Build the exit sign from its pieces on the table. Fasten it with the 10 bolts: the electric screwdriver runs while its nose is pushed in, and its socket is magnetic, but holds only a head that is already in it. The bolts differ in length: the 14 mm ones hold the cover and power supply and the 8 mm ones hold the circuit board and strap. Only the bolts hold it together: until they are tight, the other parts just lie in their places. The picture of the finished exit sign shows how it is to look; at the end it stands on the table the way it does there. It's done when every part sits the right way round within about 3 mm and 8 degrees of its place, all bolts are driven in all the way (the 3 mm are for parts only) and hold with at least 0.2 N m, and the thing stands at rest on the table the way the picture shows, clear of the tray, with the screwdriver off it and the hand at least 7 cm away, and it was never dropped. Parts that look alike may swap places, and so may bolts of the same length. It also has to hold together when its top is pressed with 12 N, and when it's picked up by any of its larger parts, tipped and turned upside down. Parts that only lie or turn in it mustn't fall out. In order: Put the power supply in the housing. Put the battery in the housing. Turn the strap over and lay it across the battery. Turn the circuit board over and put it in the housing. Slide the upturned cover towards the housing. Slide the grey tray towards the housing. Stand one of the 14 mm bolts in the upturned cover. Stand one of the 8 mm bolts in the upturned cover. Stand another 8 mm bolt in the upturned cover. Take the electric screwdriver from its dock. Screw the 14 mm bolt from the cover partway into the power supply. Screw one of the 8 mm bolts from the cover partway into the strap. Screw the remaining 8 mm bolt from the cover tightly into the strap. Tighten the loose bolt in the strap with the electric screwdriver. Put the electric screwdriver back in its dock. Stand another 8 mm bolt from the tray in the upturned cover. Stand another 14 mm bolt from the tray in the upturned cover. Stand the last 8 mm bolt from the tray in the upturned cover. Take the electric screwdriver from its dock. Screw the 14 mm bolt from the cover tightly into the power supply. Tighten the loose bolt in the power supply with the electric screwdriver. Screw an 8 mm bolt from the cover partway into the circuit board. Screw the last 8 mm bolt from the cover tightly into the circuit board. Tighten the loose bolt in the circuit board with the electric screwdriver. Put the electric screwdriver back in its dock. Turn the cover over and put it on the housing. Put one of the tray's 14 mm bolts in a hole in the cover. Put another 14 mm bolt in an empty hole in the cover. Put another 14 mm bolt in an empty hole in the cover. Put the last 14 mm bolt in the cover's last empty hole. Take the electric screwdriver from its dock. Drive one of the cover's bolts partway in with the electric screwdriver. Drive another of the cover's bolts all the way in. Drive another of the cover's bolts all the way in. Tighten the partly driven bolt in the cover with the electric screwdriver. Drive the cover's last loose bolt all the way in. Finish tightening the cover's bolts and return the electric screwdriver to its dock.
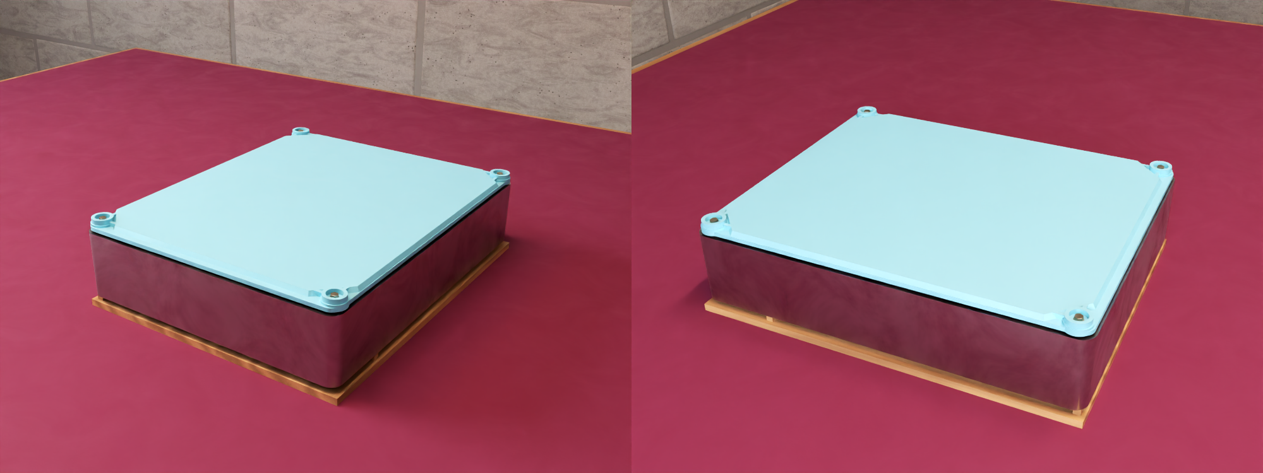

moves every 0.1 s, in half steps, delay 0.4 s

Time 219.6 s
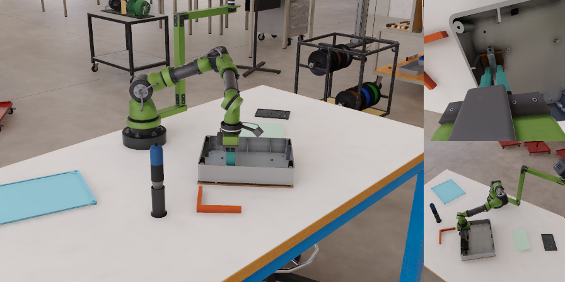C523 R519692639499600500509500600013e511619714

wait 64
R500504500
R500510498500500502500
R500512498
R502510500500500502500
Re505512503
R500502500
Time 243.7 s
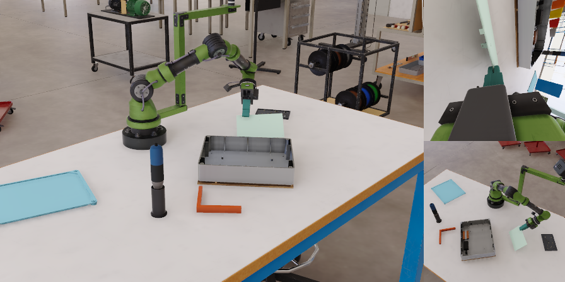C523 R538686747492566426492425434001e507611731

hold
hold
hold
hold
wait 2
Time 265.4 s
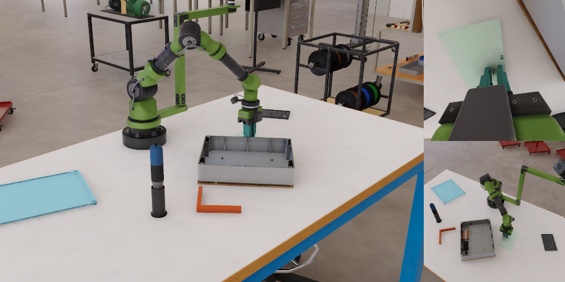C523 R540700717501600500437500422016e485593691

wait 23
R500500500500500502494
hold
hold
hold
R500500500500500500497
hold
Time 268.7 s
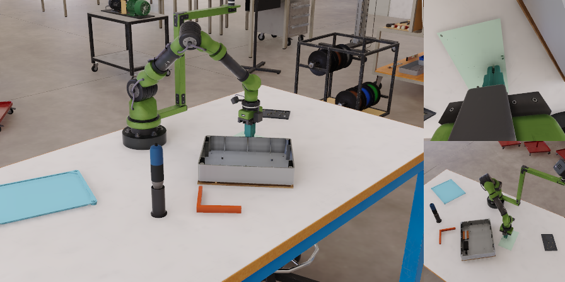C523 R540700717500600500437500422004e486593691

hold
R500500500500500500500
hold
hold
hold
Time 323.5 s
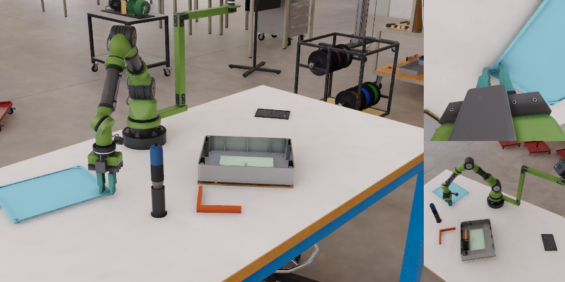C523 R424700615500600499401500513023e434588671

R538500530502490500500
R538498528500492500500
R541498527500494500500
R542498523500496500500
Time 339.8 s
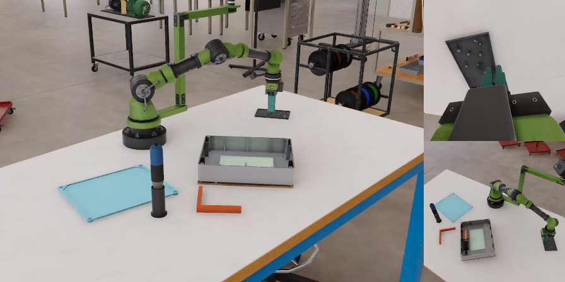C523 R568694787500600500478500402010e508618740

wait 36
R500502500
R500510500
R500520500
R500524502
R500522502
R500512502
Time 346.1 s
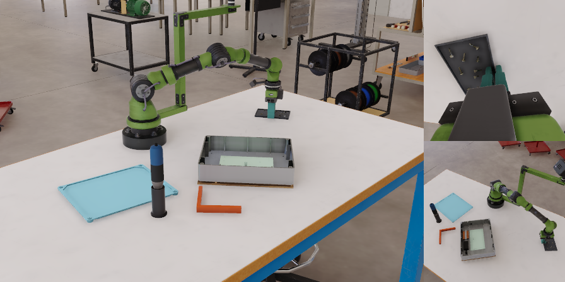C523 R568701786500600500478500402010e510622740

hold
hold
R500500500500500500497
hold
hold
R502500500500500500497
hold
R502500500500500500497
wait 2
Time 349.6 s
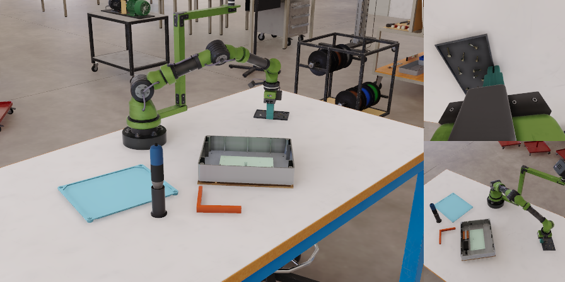C523 R566701781500600501478501402003e509616733

R486502448
R486502448
R486502448
R483502446
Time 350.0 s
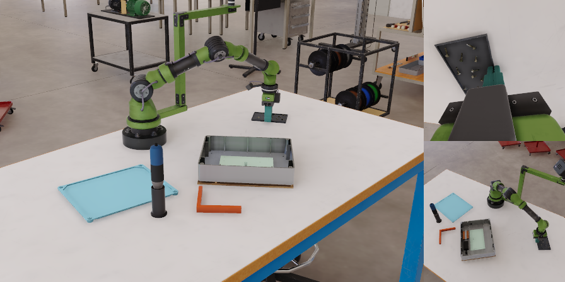C523 R563701773500600501478501402003e507611726

R484502448
R484504448
R484498450
R483498446e490488465
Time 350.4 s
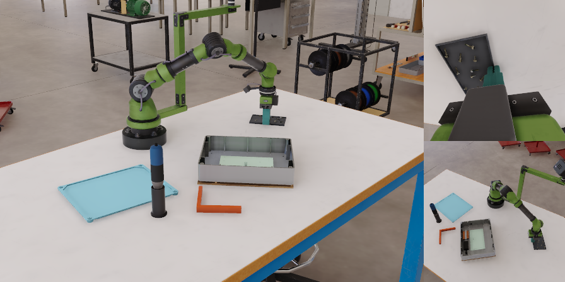C523 R560701764501600502478502402003e505607720

R484500450
R484498452
R484498452
R484498450
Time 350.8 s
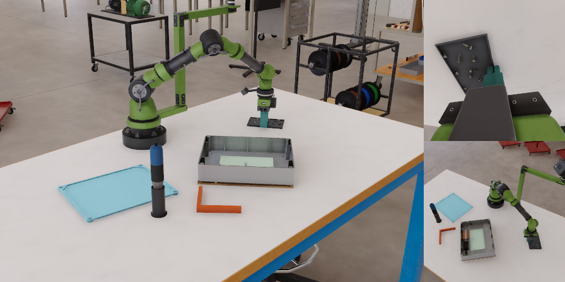C523 R557701755500600501478501402003e502603714

R484498448
R484498448
R484498452
R484496452
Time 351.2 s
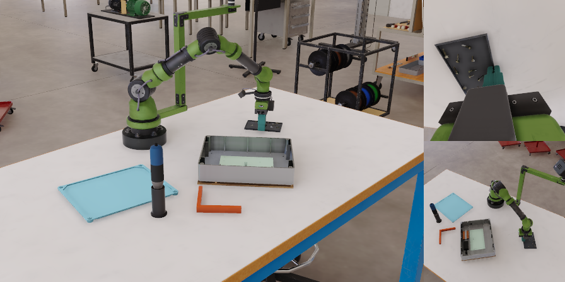C523 R554701747500600501478501402003e499601709

R485498454
R488498458
R488498460
R489500464
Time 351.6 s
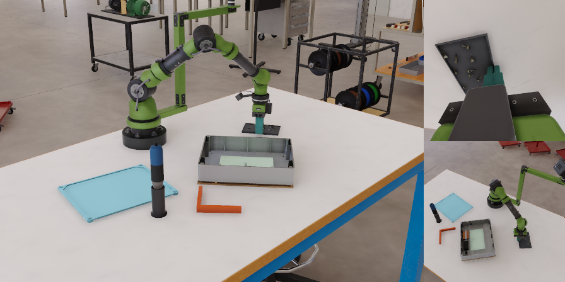C523 R551701739501600501478501402003e496598704

R493502469
R495508487500500500490
hold
R501494506
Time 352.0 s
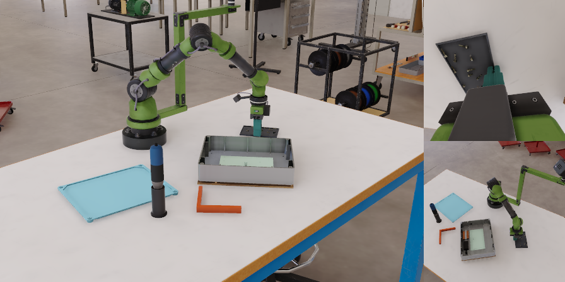C523 R549700732501600501478501402000e493596701

hold
hold
hold
hold
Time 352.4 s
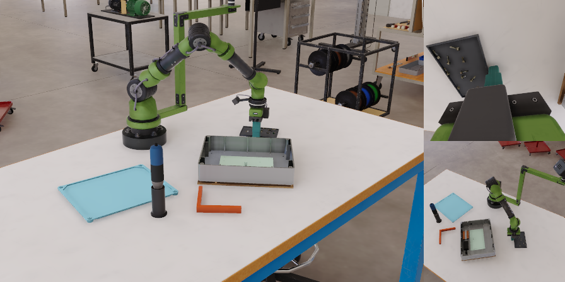C523 R548701728500600500478500403000e493596700

hold
R500500500500500500514
R500500500500500500510
hold
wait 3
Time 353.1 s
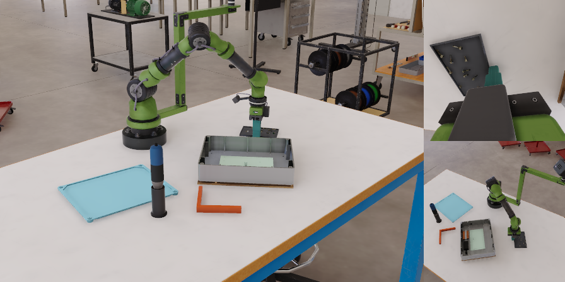C523 R548700729500600500478500403000e493595701

hold
hold
hold
hold
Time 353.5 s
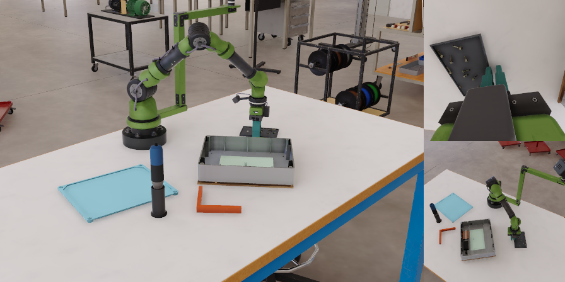C523 R548700729500600500478500403010e493595701

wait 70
R500496500
R502486500
R502472501502504500504
R502462501502514501500
R502460500502528501500
R503470497504546501500
R505480497505558503500
R508486498505564503500
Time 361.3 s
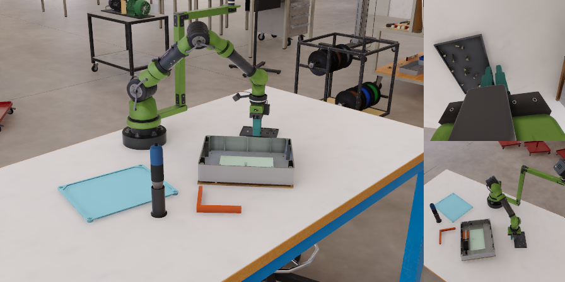C523 R548696729500600501475501403010e490593701

R506488501505566503500
R508486500505564503500
R508484500505564505500
R508484498505564505500e496496501
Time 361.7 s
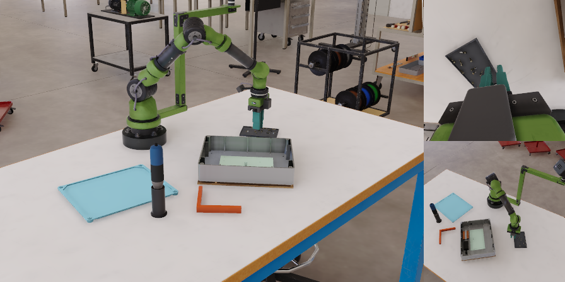C523 R549690729500600504443503418014e488591702

R506486499505562505500
R506486499505558505500
R506488499505548505500
R506492499503534503500
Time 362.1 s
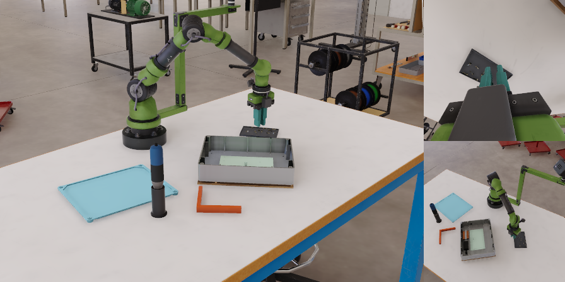C523 R551687729499600508411503455014e487589704

R504496499500520502500
R502498500500510500500
hold
hold
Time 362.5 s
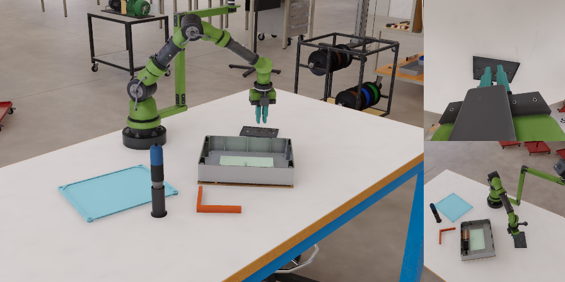C523 R552684728500599512400501493014e486588705

hold
hold
hold
hold
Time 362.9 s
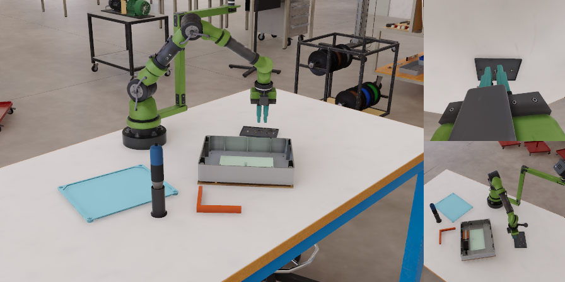C523 R552684728500599512400500500014e486588705

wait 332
R500500500500500500497
R503502503497494497500
R508504506490486492500
R511506514482476484500
R513510521472466478500
R516512525465458473500
R523510525462454470500
R523508527460452470500
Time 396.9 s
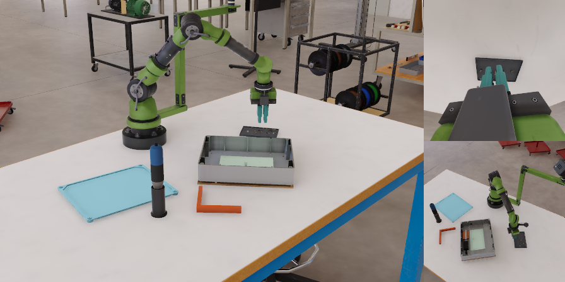C523 R554684729504600507400505493011e486587708

R520508530457454473500
R516510531455456474500e501504564
R516510531453456474500e508512552
R516506531453460476500e518518539
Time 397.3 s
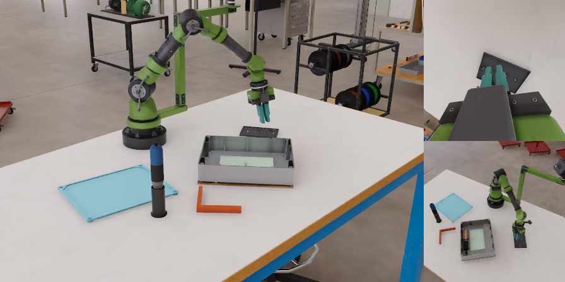C523 R558687735525596486410518459011e485585720

R518504531456464478500e523524527
R515502527465470482500e525524517
R511500520474478488500e518518508
R507500511486488493500
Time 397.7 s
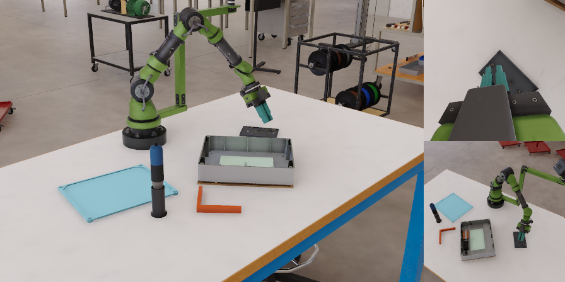C523 R561689741550580468433513427011e487588732

hold
R500500500498498500500
hold
R500500500500500500500
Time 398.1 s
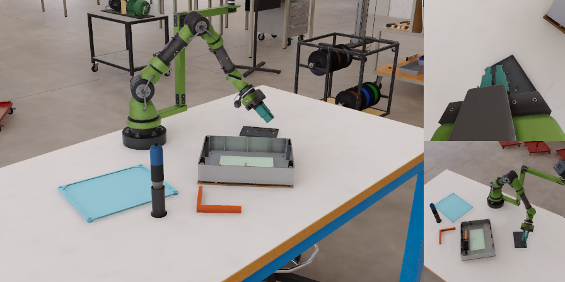C523 R564689747566565462449501414011e491592734

hold
hold
hold
hold
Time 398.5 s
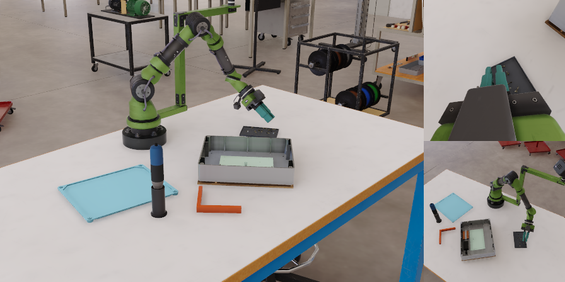C523 R564689747566565462450500413011e491592734

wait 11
R500504500
R500514500e513510493
R501522498
R501526498e523522486
R501526498e525522484
R500522498
R498516500e513514493
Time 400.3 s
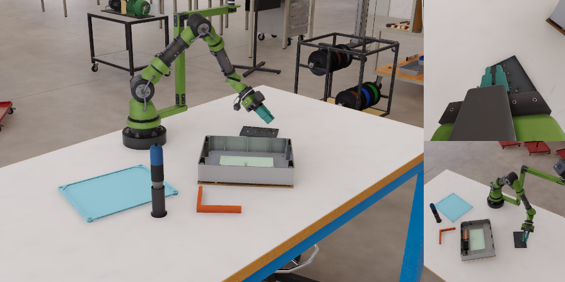C523 R564692747566565462450500413011e493593734

hold
hold
hold
hold
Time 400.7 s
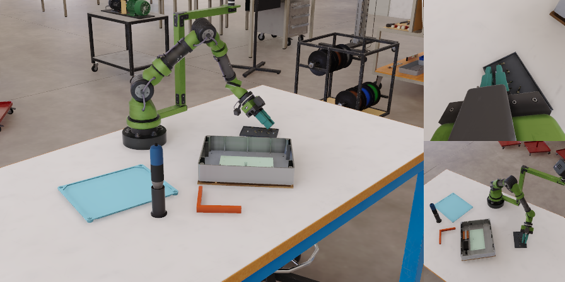C523 R564697746566565462450500413011e497597731

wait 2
R500504500
R502508500
R502508500
R500508500
R500508500
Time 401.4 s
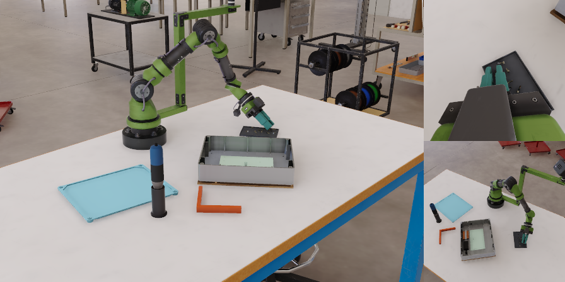C523 R564697746566565462450500413011e497598731

R500508500
R500510498
R498500499
R498500499
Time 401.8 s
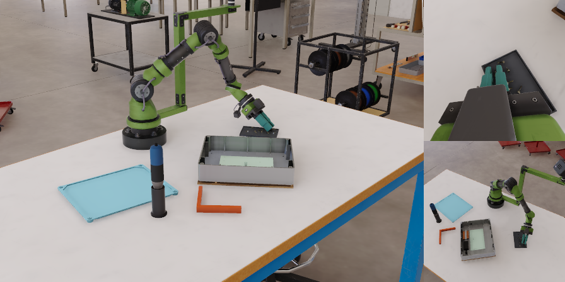C523 R564699746566564462450500413011e498599731

hold
hold
hold
hold
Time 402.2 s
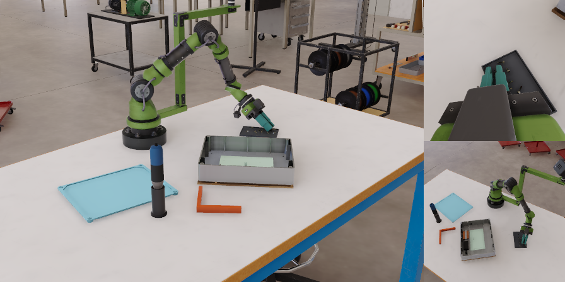C523 R564699746566564462450500413011e498599731

hold
R500500500500500500497
R500500500500500500507
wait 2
R500500500500500500497
R500500500500500500497
hold
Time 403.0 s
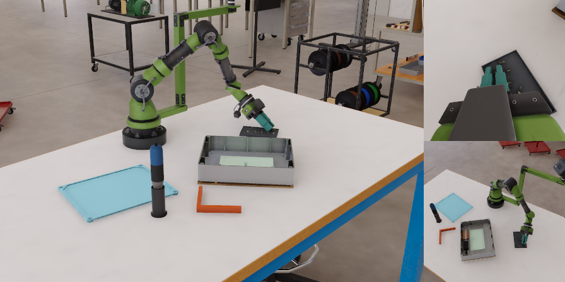C523 R564699746566565462450500413007e498599731

hold
hold
hold
hold
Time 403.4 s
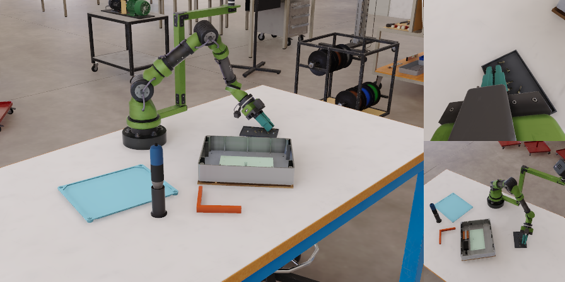C523 R564699746566565462450500413006e498599731

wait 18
R500492500
R500478498
R501458498
R503436497
R502420489499500502500
R500416473496502509500
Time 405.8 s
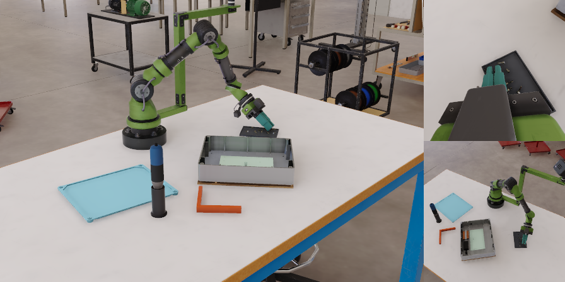C523 R564697746566565462450500413006e497597731

R496432450494502516500
R493466419491504525500
R490494398489504531500
R490500389489504533500
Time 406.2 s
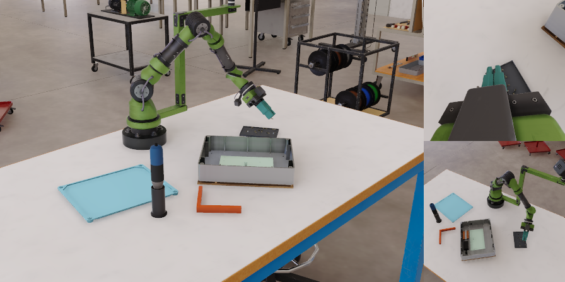C523 R564681743564566461450497413006e488588727

R490498389489504533500
R488500390487504532500
R482502389487504532500
R475502387491504533500
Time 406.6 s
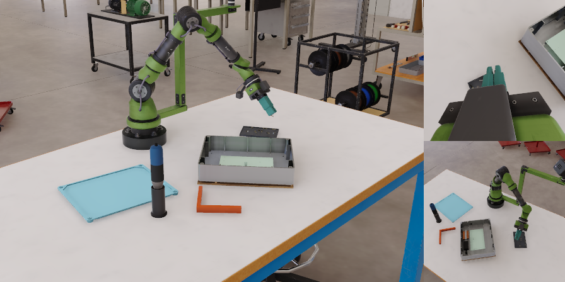C523 R563676723548575455450481415006e483584718

R469500388494502534500
R467500395498502533500
R462502400502502533500e496506458
R456504403504500532500
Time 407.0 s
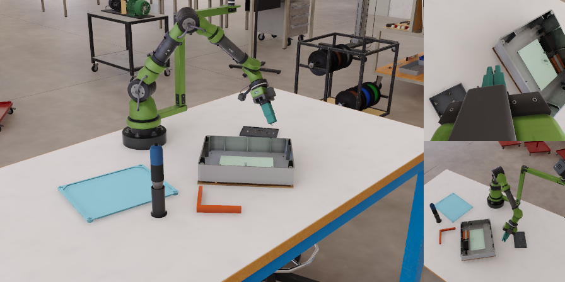C523 R559676699528580447455463419006e482584711

R449504407507500531500
R443504409509500531500
R437504410511500530500
R438504412511500530500
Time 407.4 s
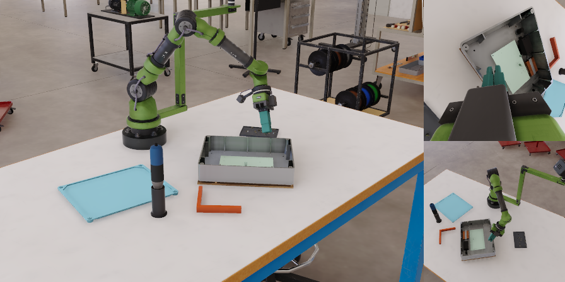C523 R550677676507585448465453419006e481585702

R436502414513500530500
R431500418515500529500e487514456
R426498423519500526500
R421498426522498524500
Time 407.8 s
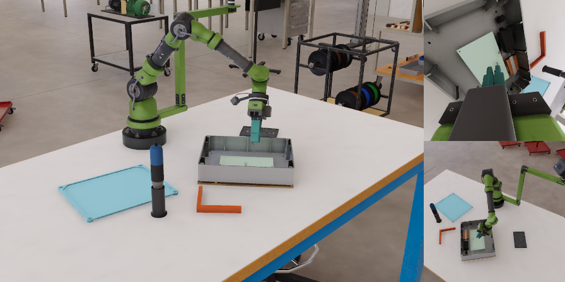C523 R537678657487588455475453415006e479587694

R418496433523498519500
R415498438525500517500
R412500443527500516500
R405502445530498515500
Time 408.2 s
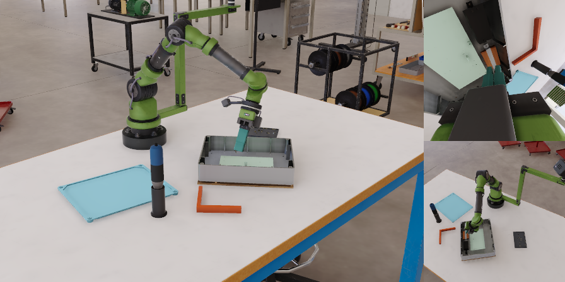C523 R521678640469589467484461409006e476589685

R403502447530498515500
R404502449530500513500
R411510453528500514500
R420528459524498513500
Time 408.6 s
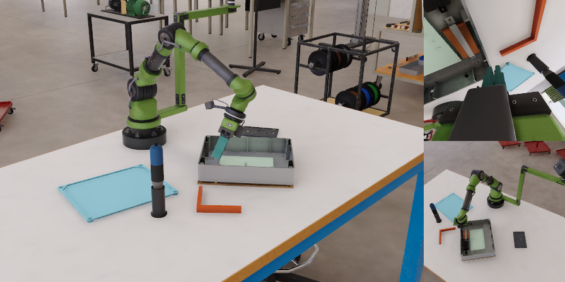C523 R502677627458590486488479403006e470591677

R442548471516498508500e490540457
R472568484509500504500
R494570493
R501556498
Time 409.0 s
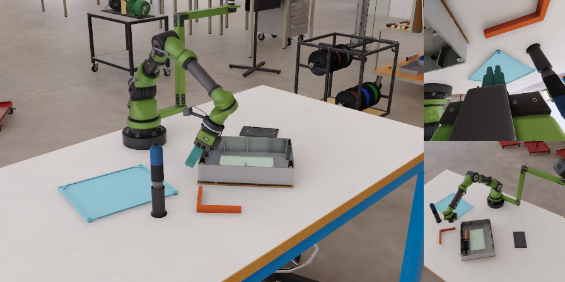C523 R482680617450586504490499401006e466597668

R501532498
R502514500
hold
hold
